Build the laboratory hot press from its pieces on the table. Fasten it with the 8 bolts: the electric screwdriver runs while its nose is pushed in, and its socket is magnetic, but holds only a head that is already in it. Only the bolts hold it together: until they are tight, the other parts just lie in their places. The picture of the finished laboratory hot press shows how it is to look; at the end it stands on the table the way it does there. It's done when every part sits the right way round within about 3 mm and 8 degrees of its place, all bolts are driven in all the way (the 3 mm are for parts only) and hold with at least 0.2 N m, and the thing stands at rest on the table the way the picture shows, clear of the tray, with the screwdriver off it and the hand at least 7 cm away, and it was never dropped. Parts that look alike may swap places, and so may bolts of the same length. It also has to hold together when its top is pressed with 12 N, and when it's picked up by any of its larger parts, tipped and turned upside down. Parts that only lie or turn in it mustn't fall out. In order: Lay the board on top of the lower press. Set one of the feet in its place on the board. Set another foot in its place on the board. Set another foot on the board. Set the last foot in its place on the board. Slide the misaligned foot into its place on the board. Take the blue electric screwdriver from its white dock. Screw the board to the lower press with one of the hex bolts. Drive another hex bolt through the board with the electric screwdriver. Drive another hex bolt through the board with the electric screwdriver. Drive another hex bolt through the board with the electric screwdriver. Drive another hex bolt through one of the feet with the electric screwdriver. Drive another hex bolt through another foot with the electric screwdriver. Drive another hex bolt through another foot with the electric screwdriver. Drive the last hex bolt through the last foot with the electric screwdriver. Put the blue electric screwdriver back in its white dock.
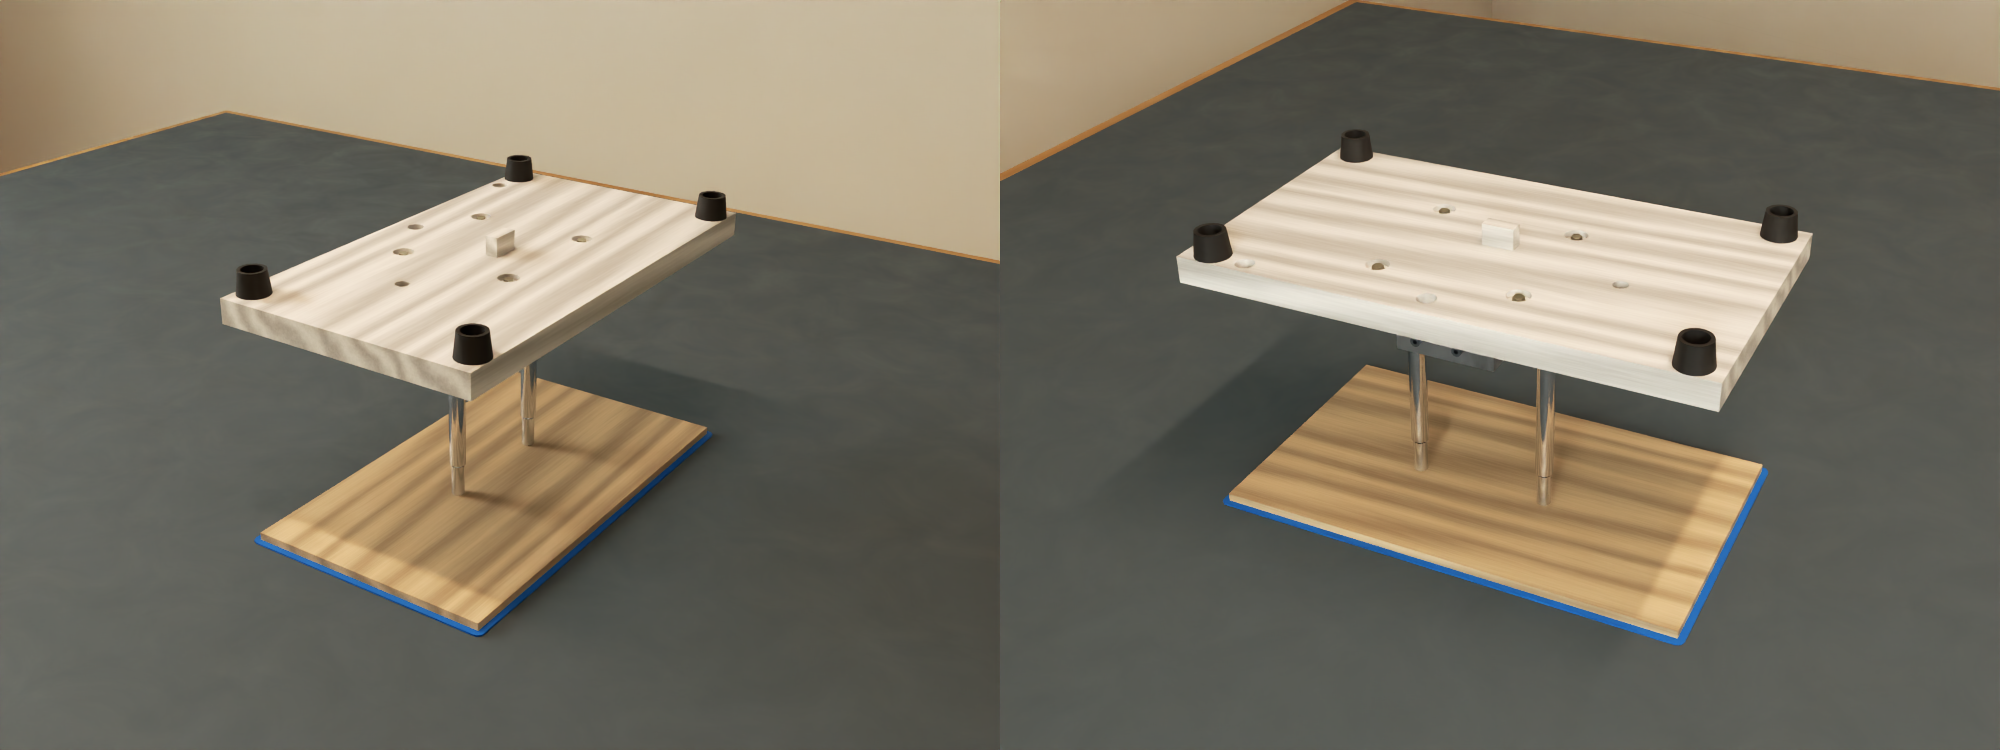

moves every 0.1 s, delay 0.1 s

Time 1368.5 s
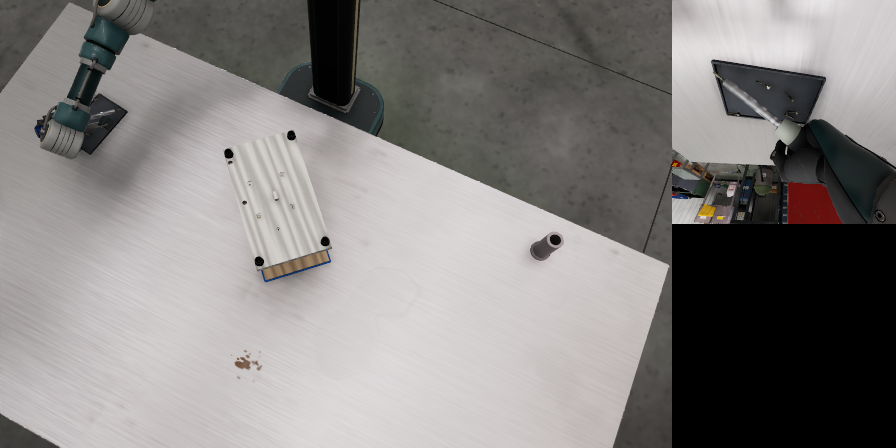C572 R327808426450510586484596479000t535564602i520538568m506536568r491533563l478532560e387754458

hold
hold
hold
Rr499509492
Rm500508493
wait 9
Rr500509492
hold
hold
Rr499509492
hold
hold
R502497501m500508493
R502492497499499500500
R503485493498497501500
R508482483496494502500
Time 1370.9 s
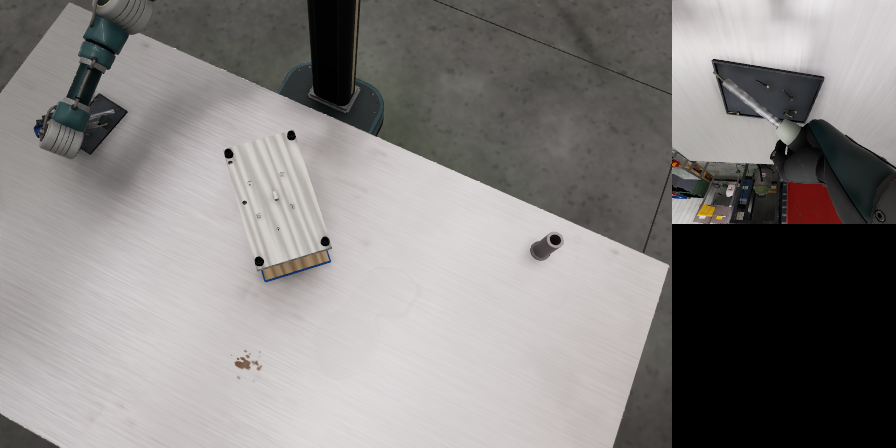C572 R327805424448511585484596478000t535564602i520538568m506536568r491533563l478532560e386753459

R514482474495490503500
R520484464493486504500
R524486459491483504500
R528488457490482504500e502499496
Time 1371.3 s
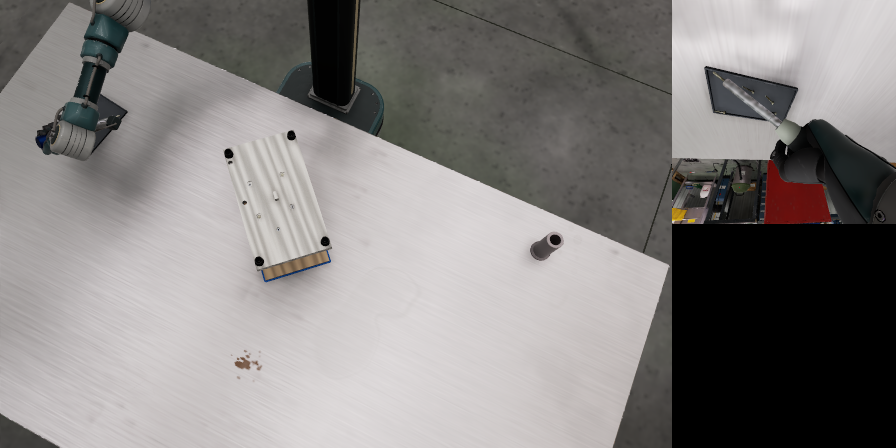C572 R334799410432515572484593466000t535564602i520538568m506536568r491533563l478532560e386753459

R530487458490483504500r498509492
R534485458489483504500
R537483459489483503500
R540480461489483503500
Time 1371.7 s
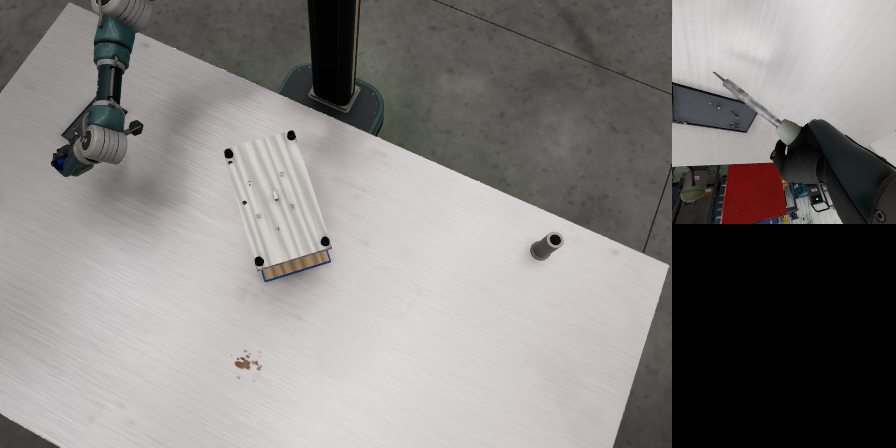C572 R346794391416520550490585449000t535564602i520538568m506536568r490533563l478532560e387753457

R540477464489484502500
R541477467488485502500r499509492
R542478469488485502500
R543478471489485502500e504497493
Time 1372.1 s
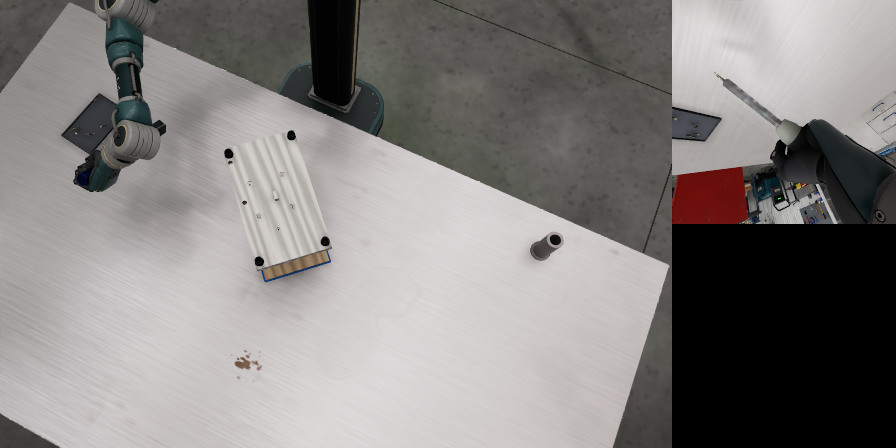C572 R362785375406523527500575434000t535564602i520538568m506536567r490533563l478532560e389753455

R544475474489485501500i500507490
R545472477488486500500
R547472479488486500500
R548471481488486500500
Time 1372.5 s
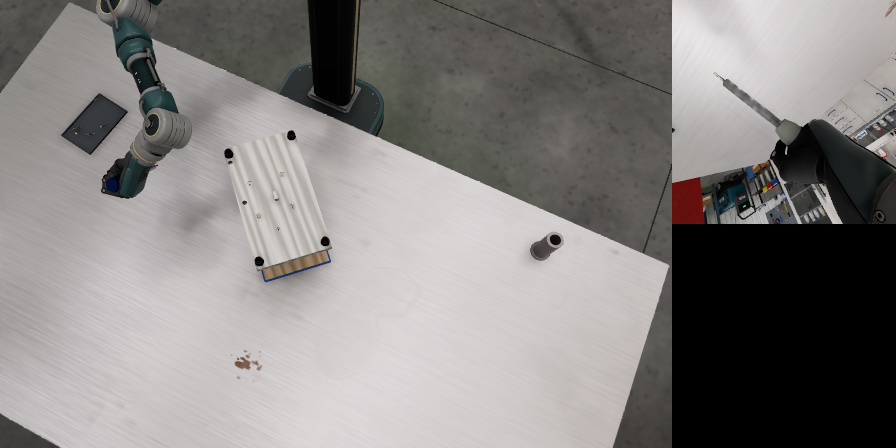C572 R380775364403524503514564424000t535564602i520538568m505536567r491533563l478532560e391752453

R548470484488486500500
R547468486488487500500
R547469488488487499500
R547469491488487499500e505494492
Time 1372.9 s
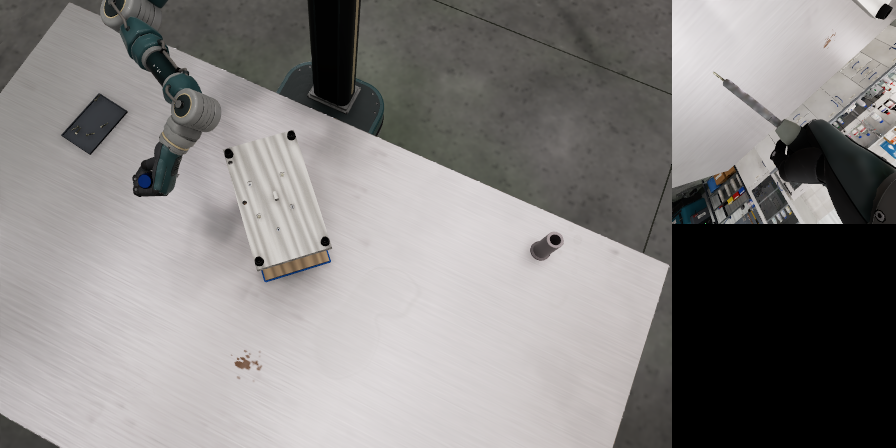C572 R400762356405523480529550418000t535564602i520538568m505536567r491533563l478532560e393752450

R546469494488487499500
R546468498488488498500
R546469502488488497500r500509492
R548475505487487497500
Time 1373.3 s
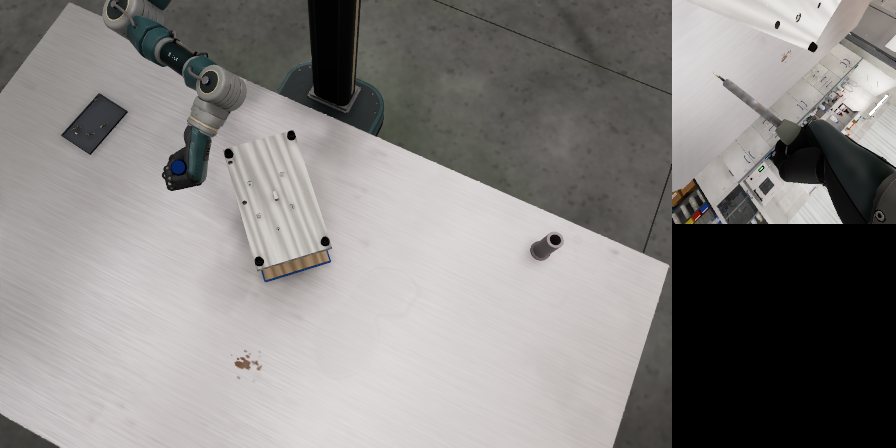C572 R419749354411519459545534418000t535564602i520538568m506536567r491533563l478532560e395750447

R548484508486487498500
R543497510487488498500
R535506510489490498500i501507490
R525510508493493498500r499509492
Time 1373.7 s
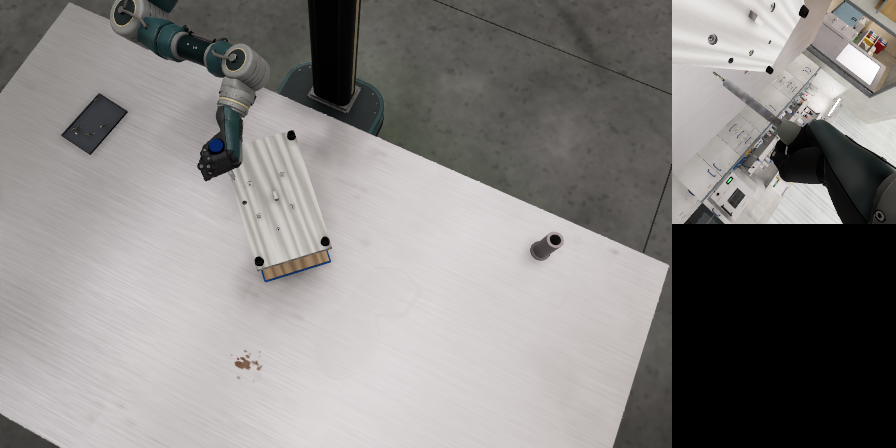C572 R437747356420513442560518422000t535564602i520538568m506536567r491533563l478532560e397755448

R518509506495495498500
R511505504497497499500
hold
hold
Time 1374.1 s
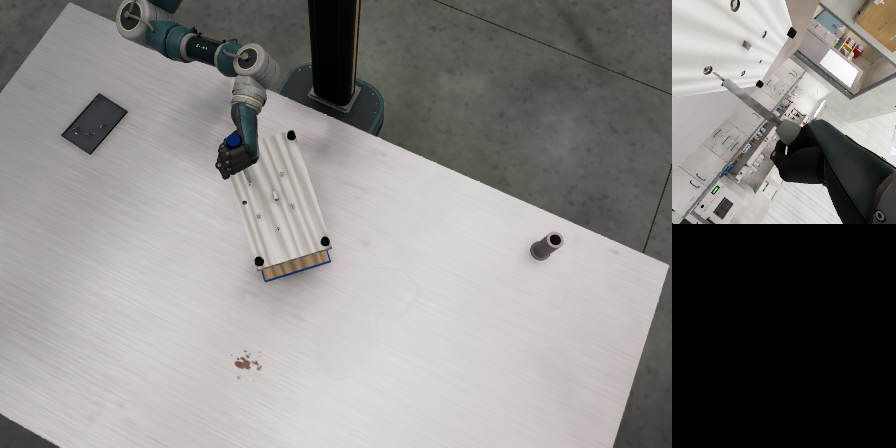C572 R442749358423510437564513424000t535564602i520538568m506536567r491533563l478532560e398759450

Rr498509492
hold
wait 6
R502499501501500499500
hold
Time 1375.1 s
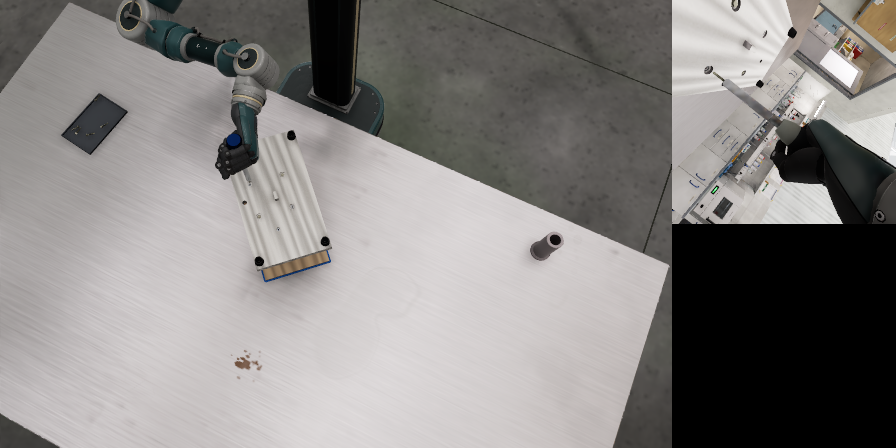C572 R442749358423511437564513424000t535564602i520538568m506536567r490533563l478532560e398759450

Rl500510487
R501500500r499509492
hold
hold
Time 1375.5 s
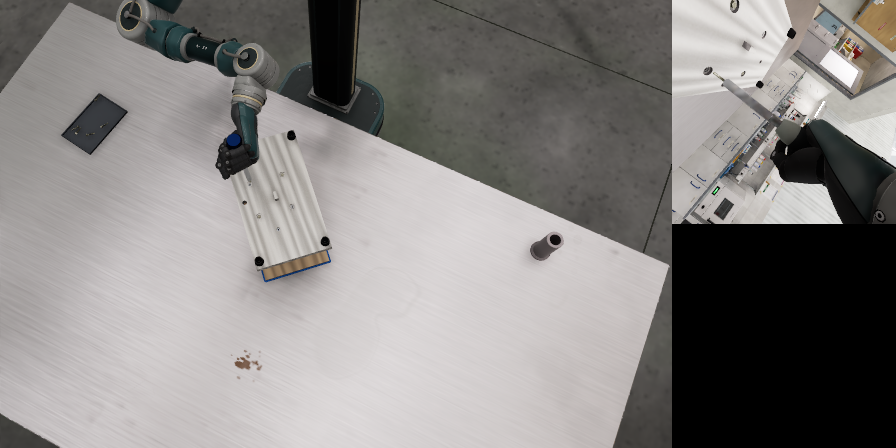C572 R442749358423511437564513424000t535564602i520538568m506536567r491533563l478531560e398759450

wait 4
Rr500509493
hold
hold
Rl499510488
Rr499509492
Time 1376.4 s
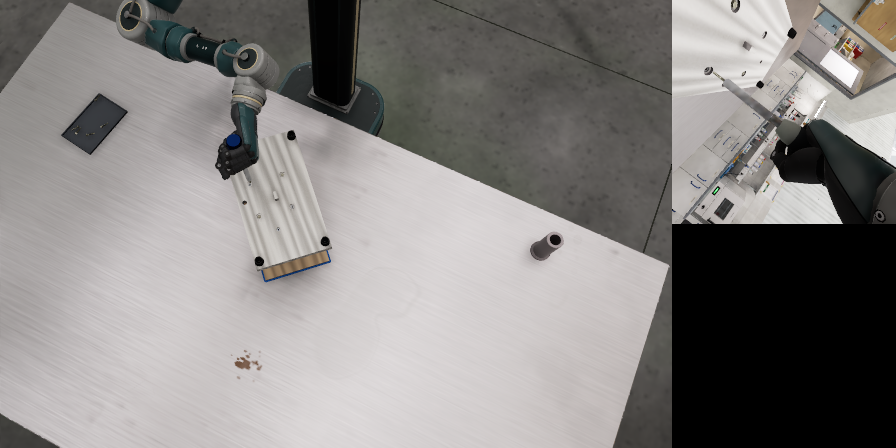C572 R442749358423511437564513424000t535564602i520538568m506536567r491533563l478532560e398759450

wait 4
Rr498509492
hold
hold
Rl500510488
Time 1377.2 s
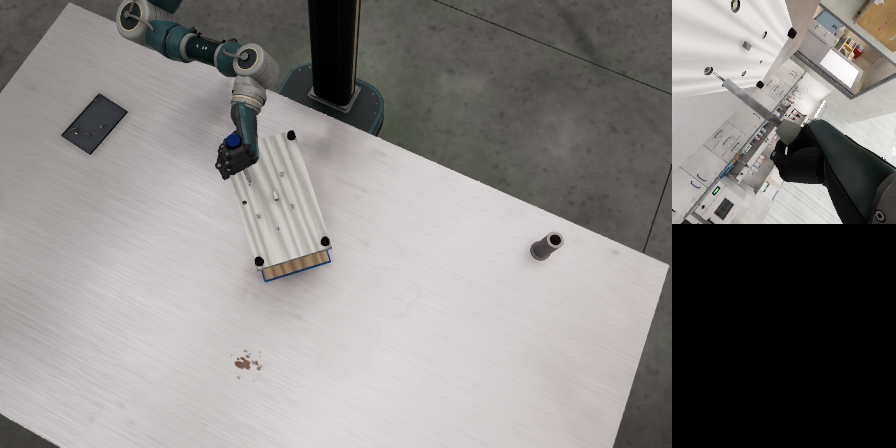C572 R442749358423511437564513424000t535564602i520538568m506536567r490533563l478531560e398759450

hold
hold
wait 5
Ri500507490r499509492
hold
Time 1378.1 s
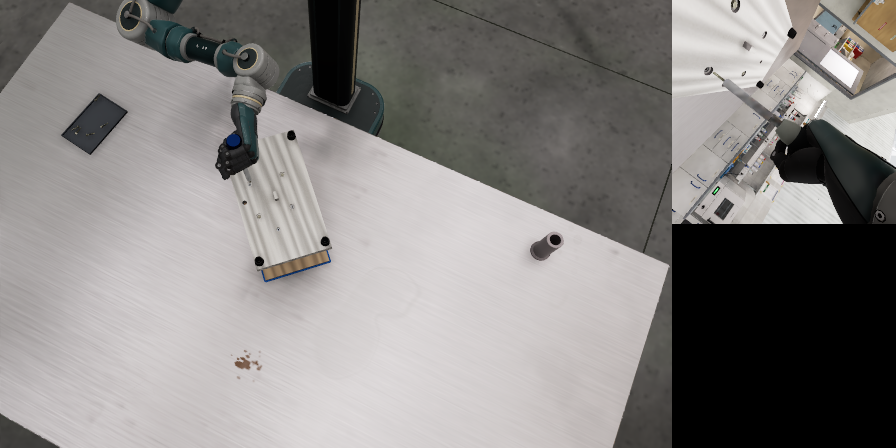C572 R442749358423511437564513424000t535564602i520538568m505536567r491533563l478532560e398759450

Rm499508493
hold
hold
Rl499510488
hold
Rm500508493
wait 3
Ri501507490r500509492
hold
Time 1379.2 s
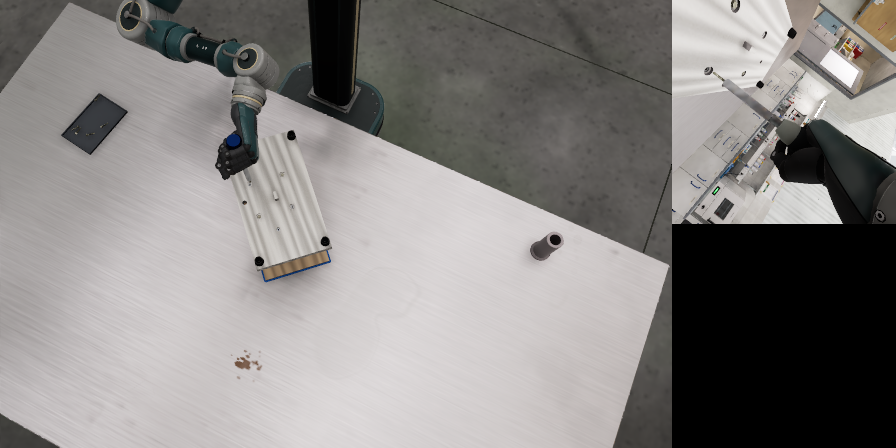C572 R442749358423511437564513424000t535564602i520538568m505536567r491533563l478531560e398759450

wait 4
Rm500508493r499509492
Rl500510488
hold
hold
Rr498509492
hold
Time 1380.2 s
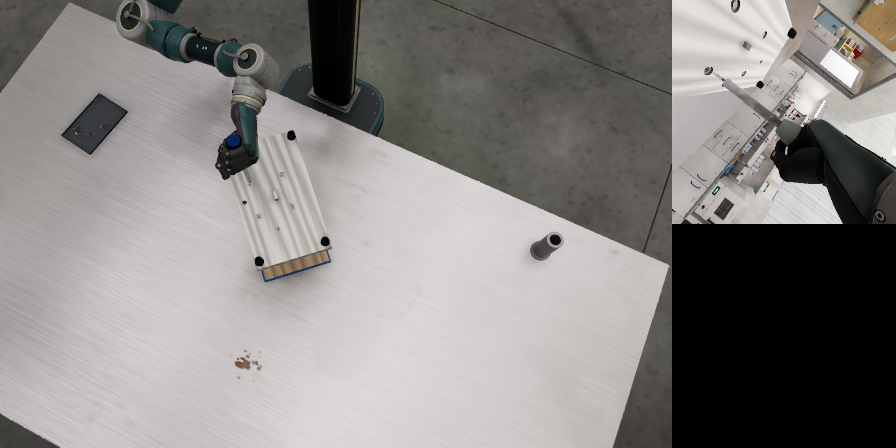C572 R442749358423511437564513424000t535564602i520538568m506536567r490533563l478532560e398759450

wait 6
Rl499510488
hold
hold
hold
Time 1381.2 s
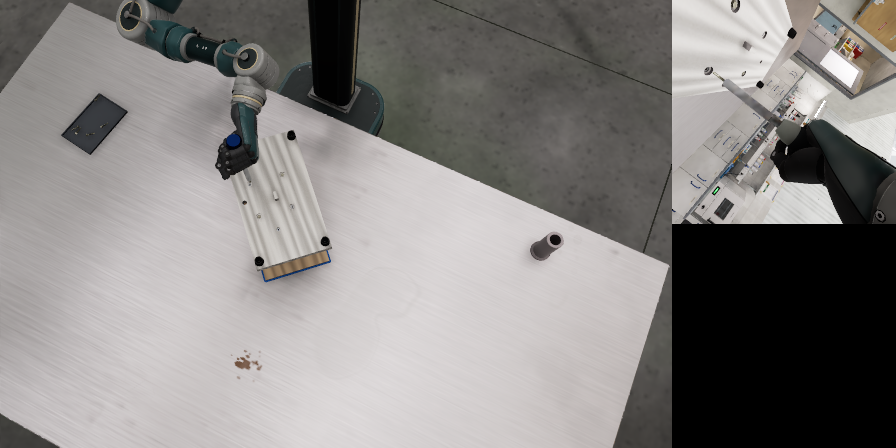C572 R442749358423511437564513424000t535564602i520538568m506536567r490533563l478531560e398759450

hold
Rr499509493
hold
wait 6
R502499502499500501500r500509492
